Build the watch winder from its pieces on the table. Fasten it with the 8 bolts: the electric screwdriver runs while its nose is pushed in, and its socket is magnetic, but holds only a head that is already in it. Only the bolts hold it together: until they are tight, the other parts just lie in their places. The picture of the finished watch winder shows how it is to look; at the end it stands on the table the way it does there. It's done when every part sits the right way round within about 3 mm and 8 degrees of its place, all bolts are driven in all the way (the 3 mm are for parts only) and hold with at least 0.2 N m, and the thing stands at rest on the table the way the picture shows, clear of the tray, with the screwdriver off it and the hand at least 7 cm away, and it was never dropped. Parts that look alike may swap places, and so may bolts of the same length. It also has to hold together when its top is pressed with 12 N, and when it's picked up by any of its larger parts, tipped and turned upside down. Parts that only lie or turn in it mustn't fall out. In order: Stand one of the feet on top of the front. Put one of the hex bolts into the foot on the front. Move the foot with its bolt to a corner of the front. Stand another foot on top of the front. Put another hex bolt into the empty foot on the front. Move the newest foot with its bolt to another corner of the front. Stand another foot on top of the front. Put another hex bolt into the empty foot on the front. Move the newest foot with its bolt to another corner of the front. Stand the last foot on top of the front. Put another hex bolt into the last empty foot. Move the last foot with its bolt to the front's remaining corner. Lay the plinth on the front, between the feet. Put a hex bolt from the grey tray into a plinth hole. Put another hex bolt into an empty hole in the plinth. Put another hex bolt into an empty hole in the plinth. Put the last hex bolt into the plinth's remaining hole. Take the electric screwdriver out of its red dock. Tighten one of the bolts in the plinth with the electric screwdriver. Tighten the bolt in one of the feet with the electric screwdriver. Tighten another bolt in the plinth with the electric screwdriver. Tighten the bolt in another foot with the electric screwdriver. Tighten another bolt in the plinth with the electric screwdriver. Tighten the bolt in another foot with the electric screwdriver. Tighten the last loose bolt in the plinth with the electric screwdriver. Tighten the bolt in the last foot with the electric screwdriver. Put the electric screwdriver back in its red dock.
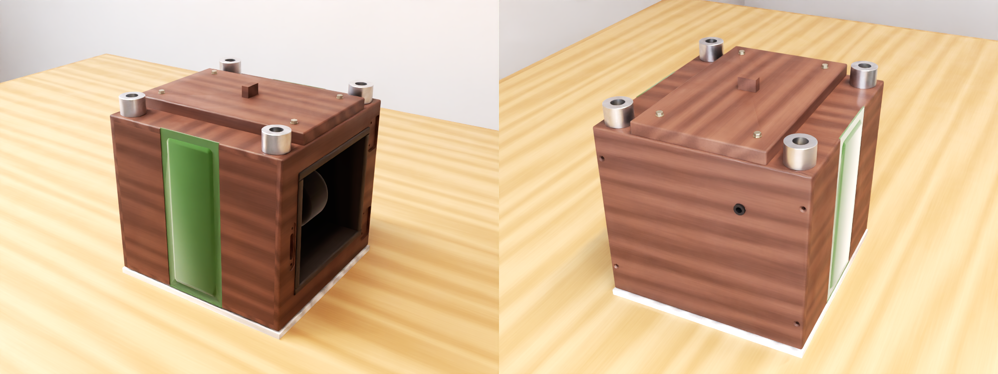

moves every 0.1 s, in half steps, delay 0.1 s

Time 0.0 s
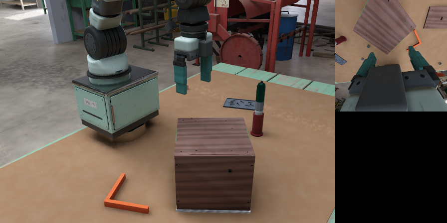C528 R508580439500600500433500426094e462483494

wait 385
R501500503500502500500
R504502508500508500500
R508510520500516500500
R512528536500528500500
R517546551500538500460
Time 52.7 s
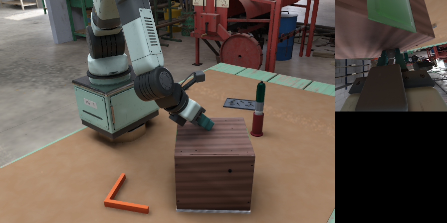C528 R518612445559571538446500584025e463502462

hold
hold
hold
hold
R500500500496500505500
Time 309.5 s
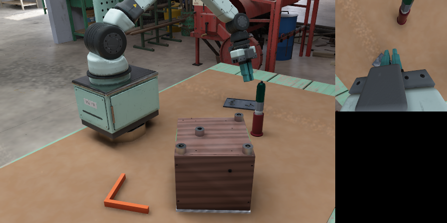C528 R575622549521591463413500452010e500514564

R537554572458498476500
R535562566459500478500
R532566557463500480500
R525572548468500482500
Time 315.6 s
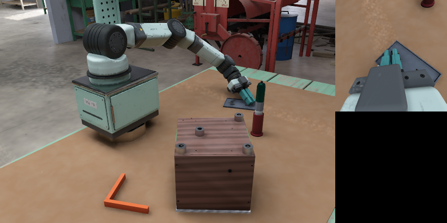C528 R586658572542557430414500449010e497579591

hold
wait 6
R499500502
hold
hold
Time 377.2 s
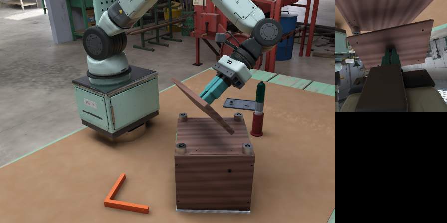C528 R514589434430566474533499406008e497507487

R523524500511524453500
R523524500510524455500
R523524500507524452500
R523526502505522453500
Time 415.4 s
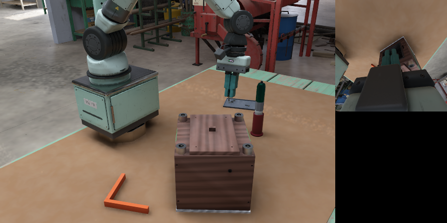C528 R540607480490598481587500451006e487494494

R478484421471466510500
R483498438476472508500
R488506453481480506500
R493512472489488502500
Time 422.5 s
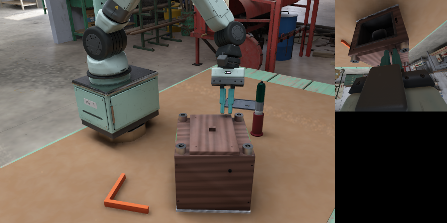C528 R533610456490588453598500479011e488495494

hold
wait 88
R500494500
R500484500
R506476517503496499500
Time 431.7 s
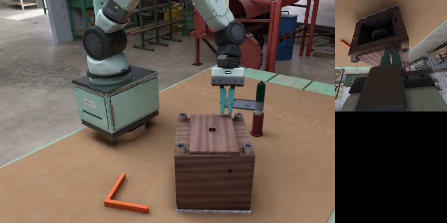C528 R533609456490588453598500479011e488495494

R516474542507490498500
R527484570513484499500
R534502587517480500500
R540516600518476498500
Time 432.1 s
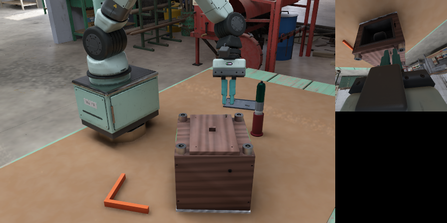C528 R536605464494590457599500485011e485492496

R539522602518476498500
R538526599520478499500
R538528599519478501500
R538530598519478501500
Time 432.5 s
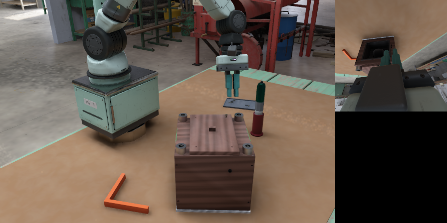C528 R545609485501595468600500502011e488494498

R540530594518476503500
R540532594520476503500
R540534594520478503500
R537536590518480503500
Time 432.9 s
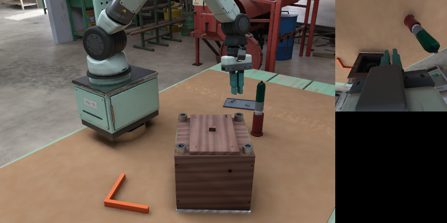C528 R553615505503598482598500519011e496500499

R535540594518478504500
R534540592518478504500
R537542597517478506500
R537544595517478506500
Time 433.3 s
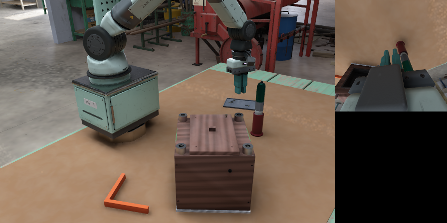C528 R560624525502600495594500534011e506510499

R537546595517478506500
R538546587515480506500
R538550587514480507500
R537552584514480507500
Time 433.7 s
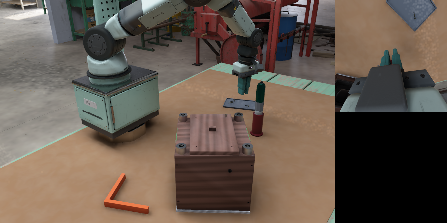C528 R568633545496600507587500549011e517525503

R537552589514478507500
R533550576512482507500
R528548568512484509500
R522548555508486507500
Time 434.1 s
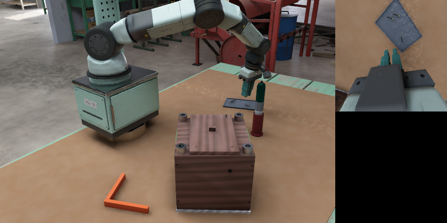C528 R576644562489598515579500561011e526544512

R515540540505490504500
R510532525504494501500
R507522511
R502514505
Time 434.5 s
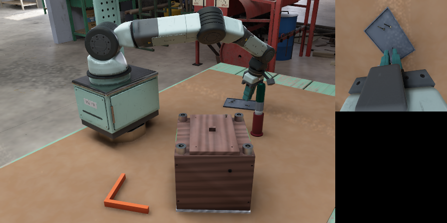C528 R579652571483597518574500567011e529558520

hold
hold
hold
hold
hold
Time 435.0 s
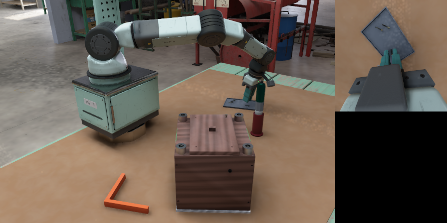C528 R580654572483597519574500567011e529560521

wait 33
R500502500
R500506500
R500508500502498501500
R500510500
R501512498
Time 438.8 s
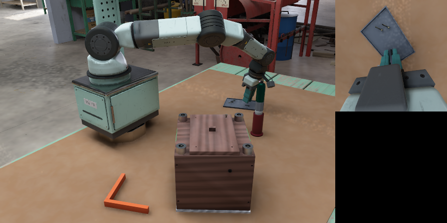C528 R580655572483597519574500568011e529561521

R500510500
R501510498
R501510498
R501512498
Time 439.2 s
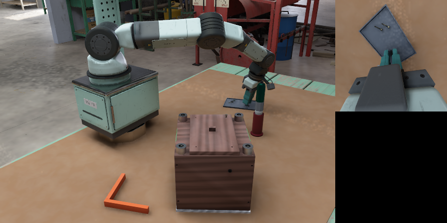C528 R580657572483597519573500568011e529563521

R502512501
R500512500
R500510500
R500508500
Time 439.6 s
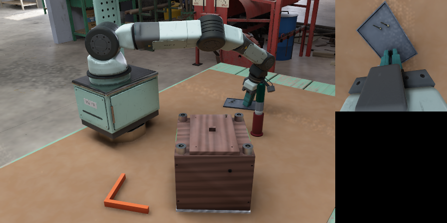C528 R580660572483597519573500568011e529565522

R500500500
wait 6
R500500500500500500489
hold
hold
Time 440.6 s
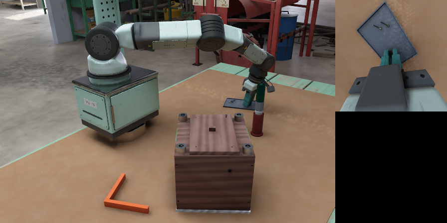C528 R580660572483597519573500568011e529564522

hold
hold
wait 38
R500496500
R500488500
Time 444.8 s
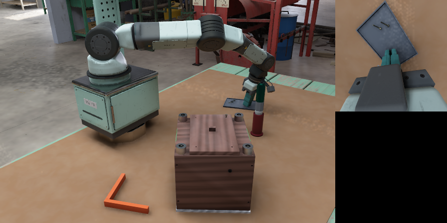C528 R580660572483597519573500568006e529564522

R501472498
R498448495500502500500
R492428486500506500500
R486416474500510500500
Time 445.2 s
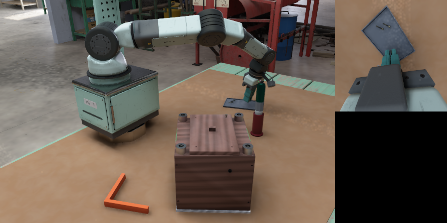C528 R580652571483597519574499567006e529559520

R479410458500514500500
R473414445499518502500
R471420436499522502500
R467430428499524502500
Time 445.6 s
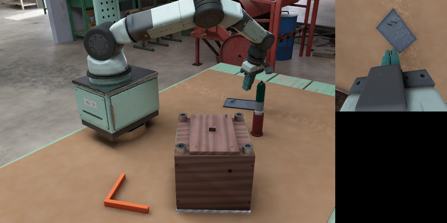C528 R575634562486597521581499558006e525541509

R462436420499528502500
R461446415502528501500
R463452416502528501500
R464458412499530502500
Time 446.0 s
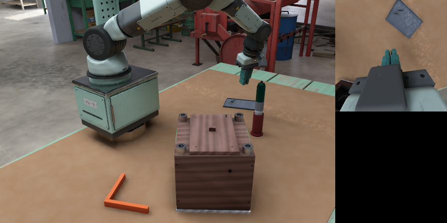C528 R567621544490597524591499541006e515524495

R463460411499532502500
R460464408500532500500
R458468407500530500500
R458468407499532502500
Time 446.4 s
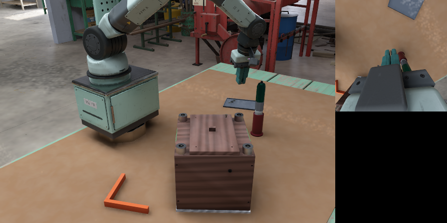C528 R559613526496597525598499519006e501512484

R456470411499532502500
R454474406500532500500
R455480409500530500500
R455482409500532500500
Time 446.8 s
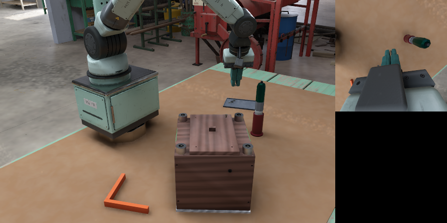C528 R550607506502597526600499495006e486503477

R455484404499534502500
R453486403499534502500
R453488403500532500500
R455494404500532500500
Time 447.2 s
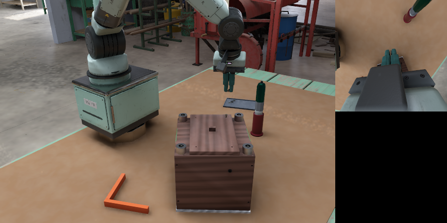C528 R540604486508597524596500471006e473498473

R456498405500532500500
R455500402500534500500
R457502403500532500500
R461506409499530502500
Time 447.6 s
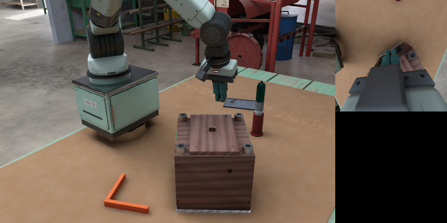C528 R530603466514597522586500449006e462496469

R464514418499526502500
R472520438500520500500
R478522456498514499500
R488520476498508499500
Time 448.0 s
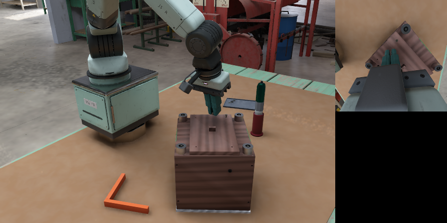C528 R524607450517597520576500435006e456498464

R495516492500504500500
hold
hold
R500500500
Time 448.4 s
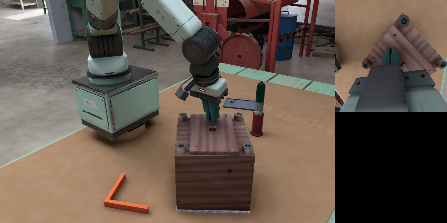C528 R522609448517597519574500433006e456499462

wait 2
R500502500
R502506501
R502508501
R500508500
R500510500
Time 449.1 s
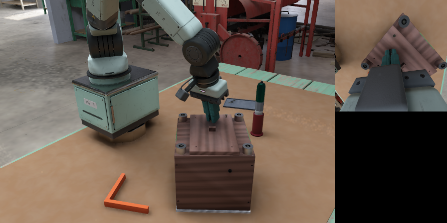C528 R523610448517597519574500433006e456500462

R500510500
R500500500
hold
hold
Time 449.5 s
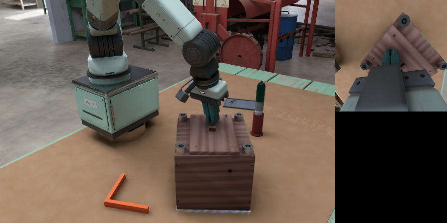C528 R523611448517597519574500433006e456500462

hold
hold
hold
hold
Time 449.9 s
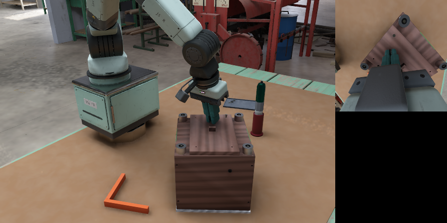C528 R523611448517597519574500433006e456500462

R500500500500500500514
R500500500500500500505
hold
hold
hold
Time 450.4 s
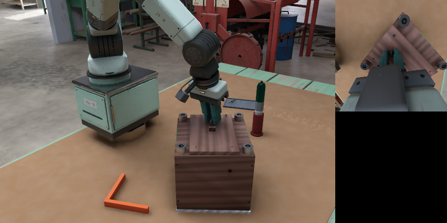C528 R523611448517597519574500433012e456500462

hold
R500500500503500499500
R500498500507500494500
R500498500513500488500
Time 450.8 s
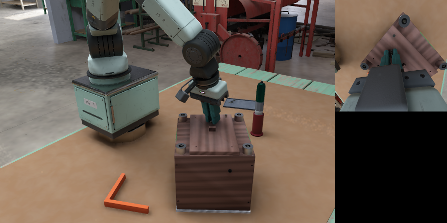C528 R523611448518596519574500433011e456500461

R500496500522500481500
R501496498529500474500
R501494498533500469500
R499494497536500466500
